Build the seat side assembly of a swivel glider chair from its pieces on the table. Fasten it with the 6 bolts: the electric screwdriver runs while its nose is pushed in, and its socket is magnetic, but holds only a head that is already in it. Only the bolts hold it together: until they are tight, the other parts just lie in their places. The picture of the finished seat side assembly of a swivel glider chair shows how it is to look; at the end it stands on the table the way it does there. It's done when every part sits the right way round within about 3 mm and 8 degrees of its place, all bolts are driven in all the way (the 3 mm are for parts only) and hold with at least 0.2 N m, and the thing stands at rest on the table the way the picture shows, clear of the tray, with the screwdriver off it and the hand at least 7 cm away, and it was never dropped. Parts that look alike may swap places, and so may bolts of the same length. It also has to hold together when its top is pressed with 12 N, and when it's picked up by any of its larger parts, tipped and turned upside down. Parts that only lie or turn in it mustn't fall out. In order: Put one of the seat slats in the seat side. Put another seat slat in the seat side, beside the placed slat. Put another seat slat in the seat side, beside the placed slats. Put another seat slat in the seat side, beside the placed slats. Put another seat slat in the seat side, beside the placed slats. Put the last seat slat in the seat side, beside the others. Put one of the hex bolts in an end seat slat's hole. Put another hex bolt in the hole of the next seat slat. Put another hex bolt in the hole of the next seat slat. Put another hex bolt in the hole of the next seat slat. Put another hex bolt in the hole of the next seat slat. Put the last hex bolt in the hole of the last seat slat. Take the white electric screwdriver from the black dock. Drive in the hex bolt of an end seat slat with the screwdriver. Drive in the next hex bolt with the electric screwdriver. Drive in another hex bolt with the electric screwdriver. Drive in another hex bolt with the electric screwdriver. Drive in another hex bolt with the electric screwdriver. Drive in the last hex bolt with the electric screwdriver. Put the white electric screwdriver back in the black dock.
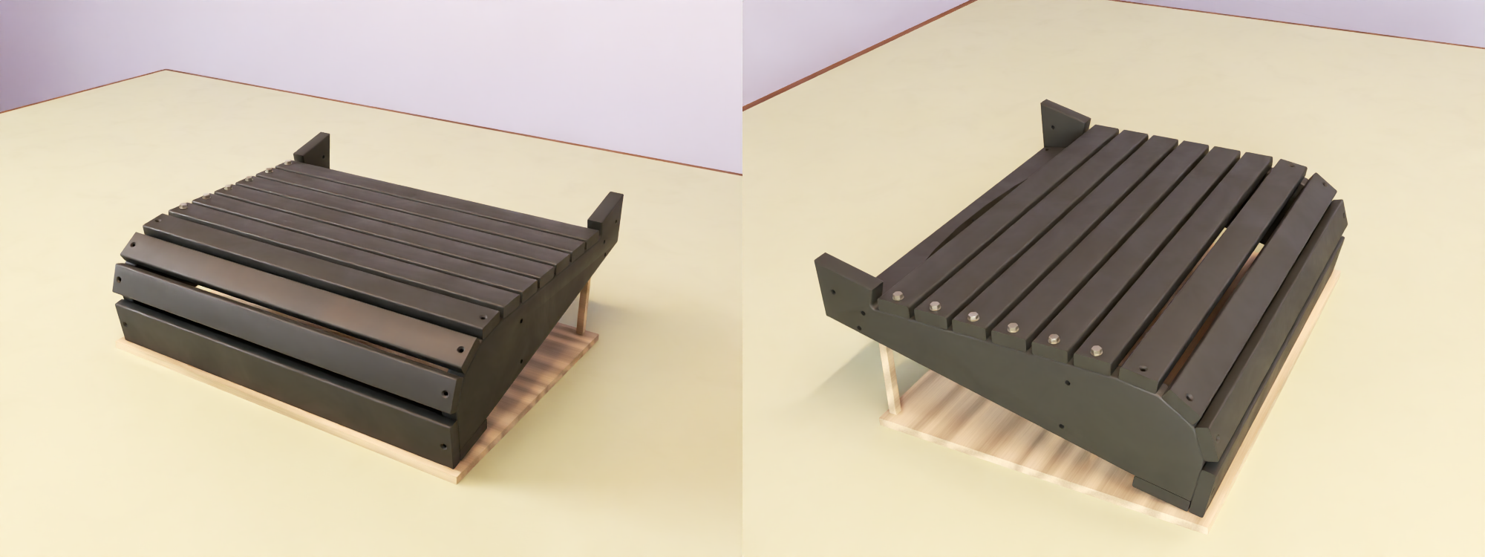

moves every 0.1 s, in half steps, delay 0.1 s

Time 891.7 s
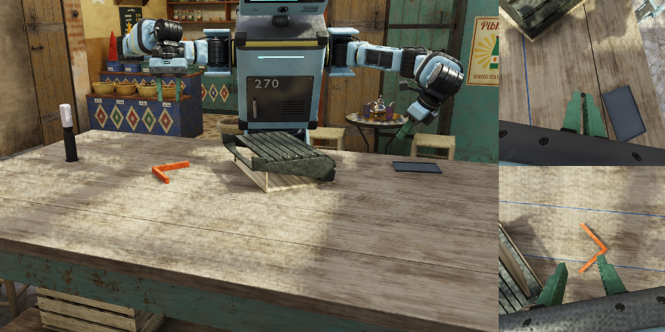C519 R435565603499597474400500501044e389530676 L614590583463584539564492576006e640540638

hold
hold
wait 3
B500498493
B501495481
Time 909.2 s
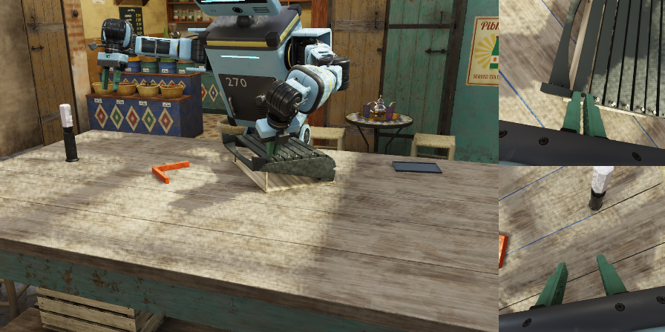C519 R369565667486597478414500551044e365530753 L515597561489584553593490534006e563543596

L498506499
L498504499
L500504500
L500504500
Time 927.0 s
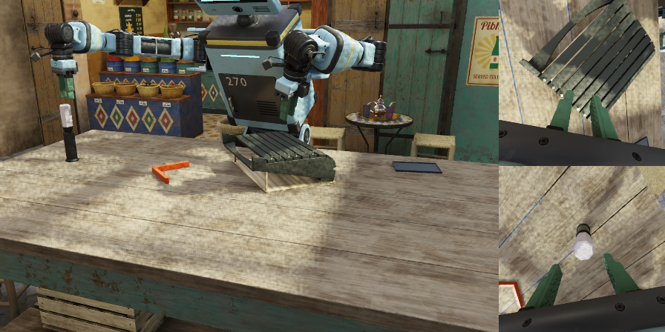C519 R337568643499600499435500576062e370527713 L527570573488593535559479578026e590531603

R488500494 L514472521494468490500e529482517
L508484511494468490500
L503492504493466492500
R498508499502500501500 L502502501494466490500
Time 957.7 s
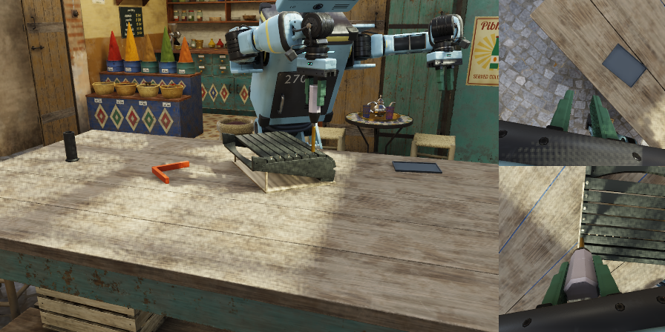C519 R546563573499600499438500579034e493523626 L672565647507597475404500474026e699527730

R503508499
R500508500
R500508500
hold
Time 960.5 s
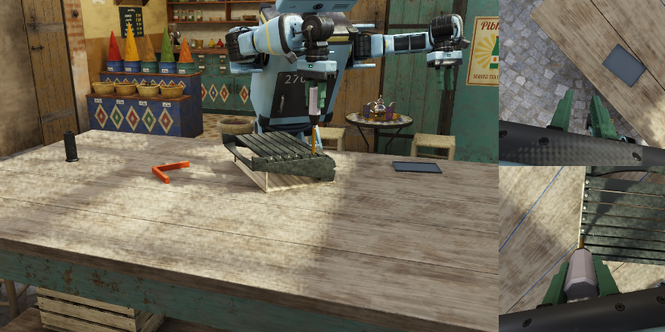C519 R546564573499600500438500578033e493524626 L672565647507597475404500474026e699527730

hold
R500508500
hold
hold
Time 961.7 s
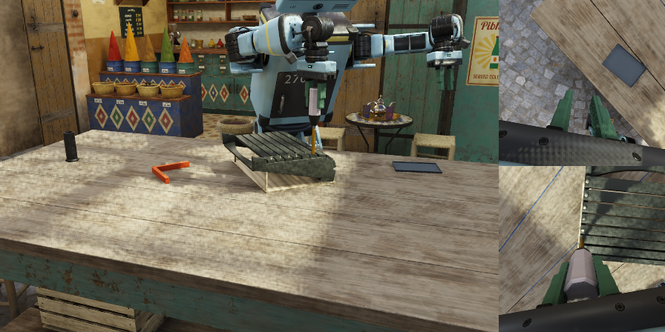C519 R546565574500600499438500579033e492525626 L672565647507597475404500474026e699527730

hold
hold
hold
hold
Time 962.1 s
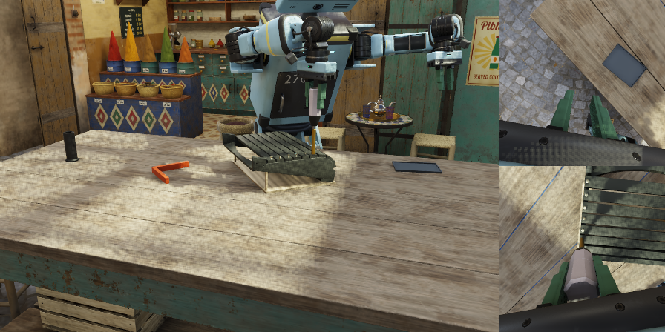C519 R546565573500600500438500579033e493525626 L672565647507597475404500474026e699527730

hold
hold
R500510500
hold
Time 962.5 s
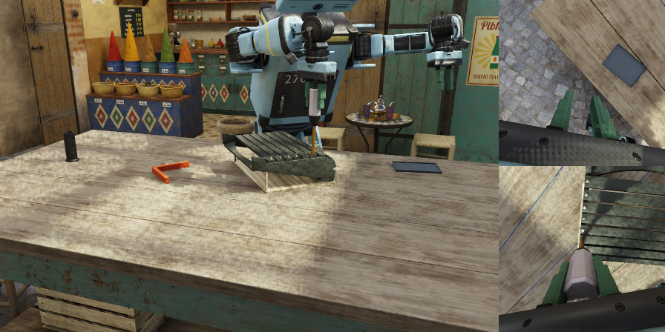C519 R546565573500600500438500578033e493525626 L672565647507597475404500474026e699527730

hold
hold
hold
hold
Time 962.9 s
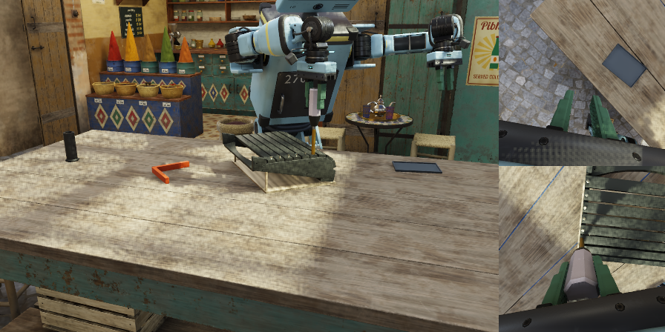C519 R546565573500600499438500578034e492525626 L672565647507597475404500474026e699527730

hold
hold
hold
hold
R500510500
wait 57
R501506498
R501502498
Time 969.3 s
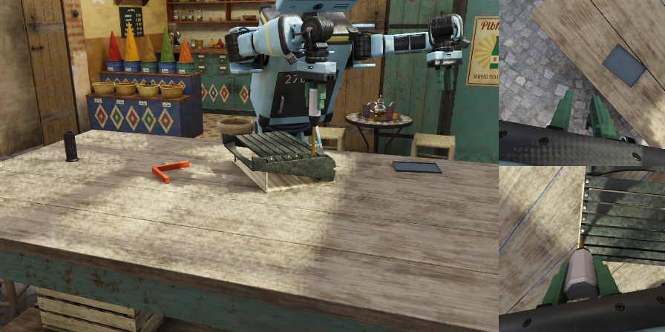C519 R546565574500600499438500579034e492525626 L672565647507597475404500474026e699527730

R501494498
R501484498
R495478497
R487474495
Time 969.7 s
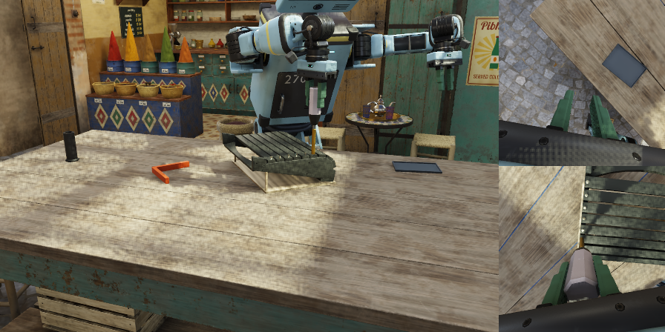C519 R546563573500600500438499578034e493524626 L672565647507597475404500474026e699527730

R477484493
R473494491
R477500493
R487504495
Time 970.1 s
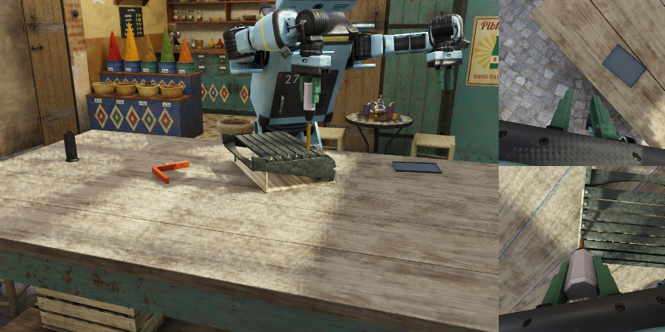C519 R541560571500600500438500578034e491523627 L672565647507597475404500474026e699527730

R494504499
hold
hold
R500498500
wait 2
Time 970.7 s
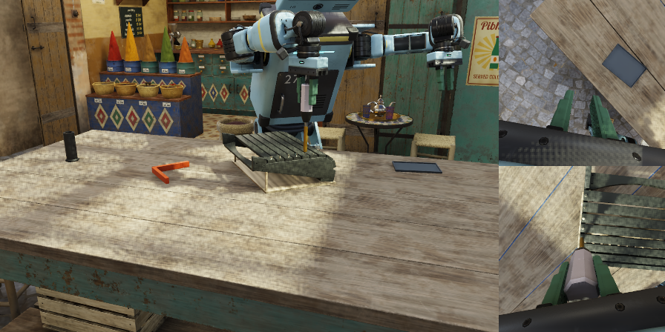C519 R540561571500600500438500578034e490523627 L672565647507597475404500474026e699527730

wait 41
R500500500
R499502502
R501504503
R502504501
R500502500
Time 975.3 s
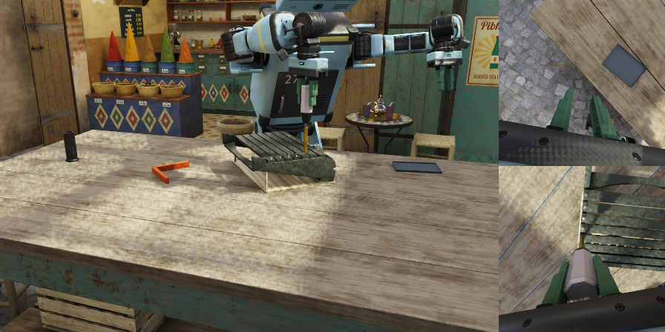C519 R540562571500600500438500578034e489524627 L672565647507597475404500474026e699527730

R498502499
R498500499
R500500500
R500502500
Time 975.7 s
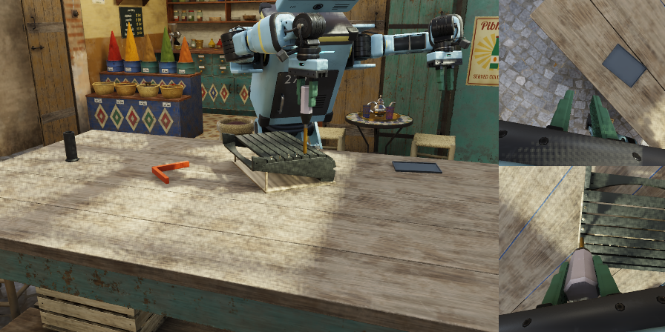C519 R540563571499600500438500579034e489524627 L672565647507597475404500474026e699527730

hold
hold
R500504500
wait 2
R500506500
hold
R500506500
R500506500e497496501
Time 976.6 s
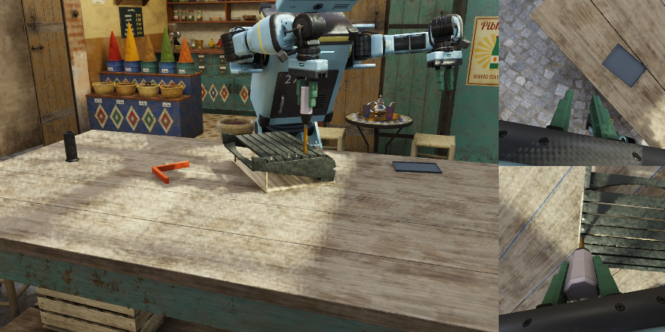C519 R540563571499600500438500578034e489524627 L672565647507597475404500474026e699527730

R500508500
hold
hold
R500508500
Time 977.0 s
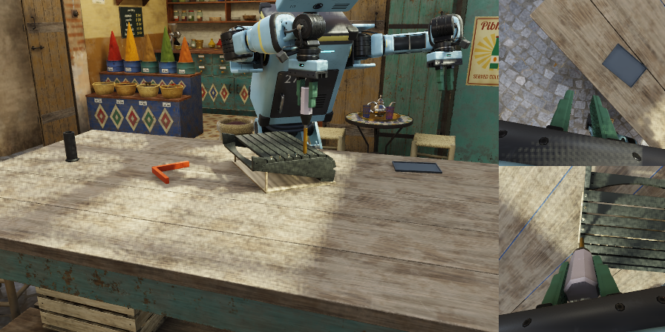C519 R540563571499600499438500578034e489524627 L672565647507597475404500474026e699527730

hold
hold
hold
hold
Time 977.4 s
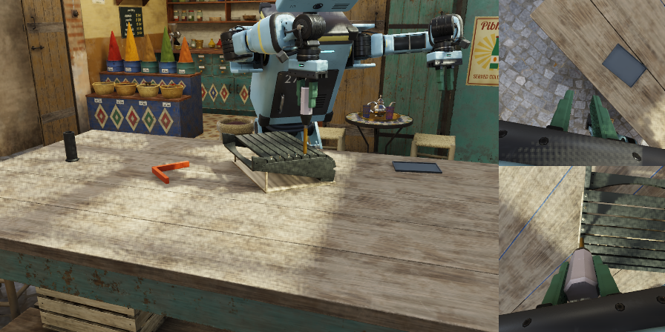C519 R540563571499600499438500578034e489524627 L672565647507597475404500474026e699527730

hold
hold
hold
hold
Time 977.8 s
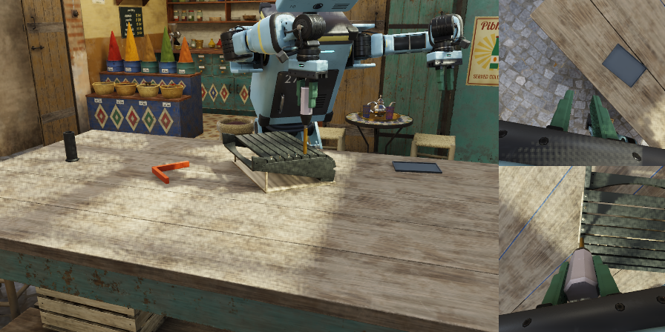C519 R540564571499600499438500578034e489524627 L672565647507597475404500474026e699527730

hold
R500508500
R501510498
hold
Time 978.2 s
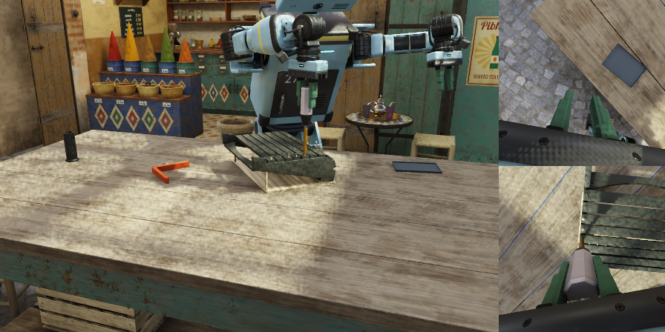C519 R540564571499600499438500578034e489524627 L672565647507597475404500474026e699527730

hold
hold
R500508500
hold
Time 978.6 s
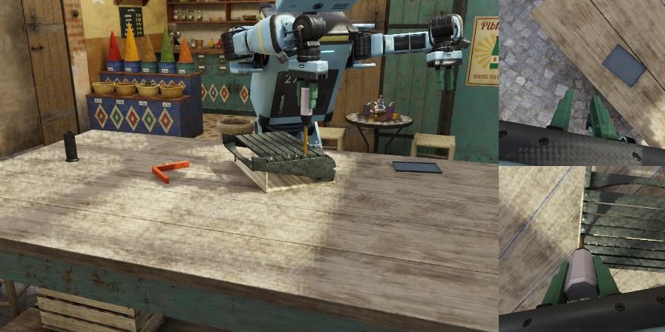C519 R540564571499600500438500578034e489524627 L672565647507597475404500474026e699527730

hold
hold
hold
R500508500
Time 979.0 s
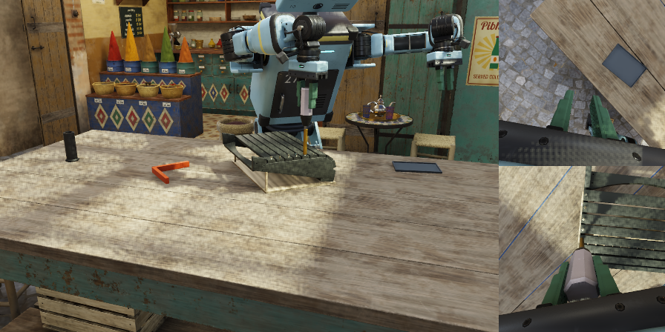C519 R540564571499600499438500578034e489524627 L672565647507597475404500474026e699527730

hold
R498508499
R499508497
hold
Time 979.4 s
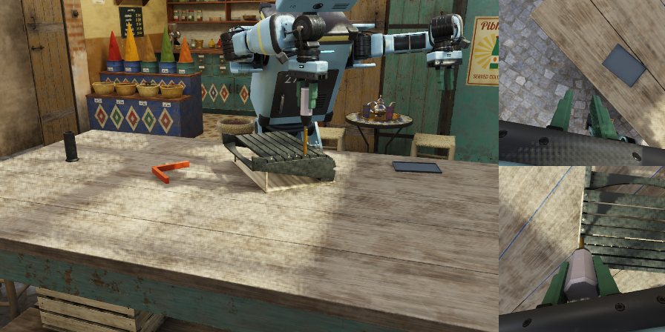C519 R540564571500600499438500578034e489524627 L672565647507597475404500474026e699527730

R500508500
R500508500
hold
hold
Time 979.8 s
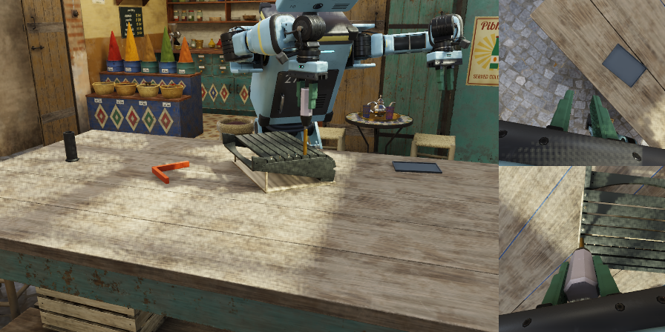C519 R540564571500600499438500578034e489524627 L672565647507597475404500474026e699527730

R500510500
hold
hold
hold
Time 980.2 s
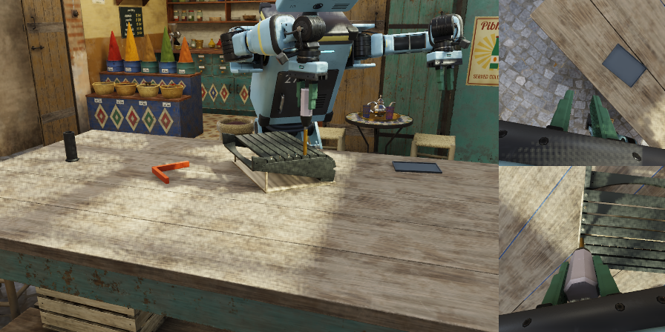C519 R540565571499600499438500578034e489524627 L672565647507597475404500474026e699527730

hold
hold
hold
hold
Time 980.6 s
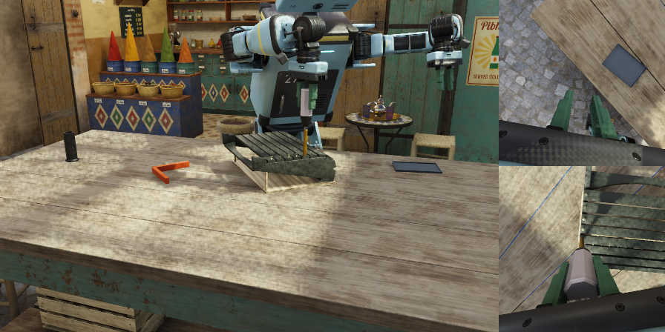C519 R540565571500600499438500578034e489524627 L672565647507597475404500474026e699527730

R498510499
hold
hold
hold
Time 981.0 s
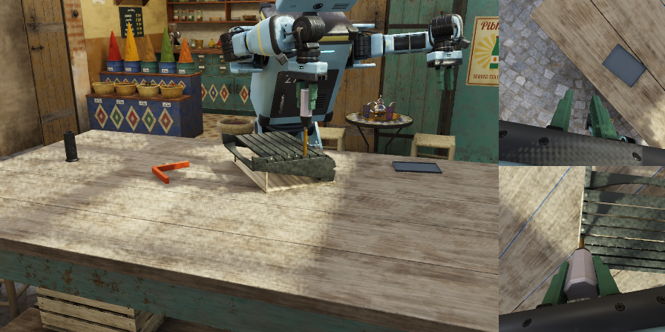C519 R540565571500600499438500578034e488525627 L672565647507597475404500474026e699527730

hold
R500508500
R500510500
hold
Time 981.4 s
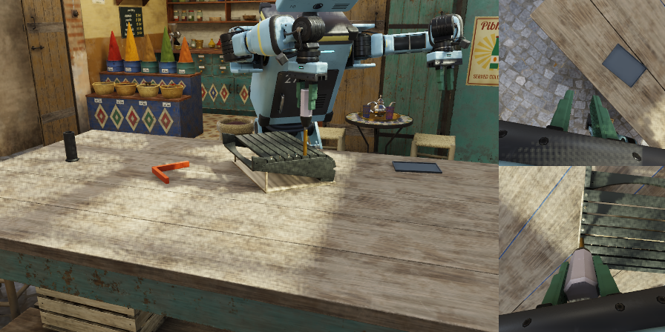C519 R540565571500600499438500578034e488525627 L672565647507597475404500474026e699527730

hold
hold
hold
R500510500
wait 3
R501510498
hold
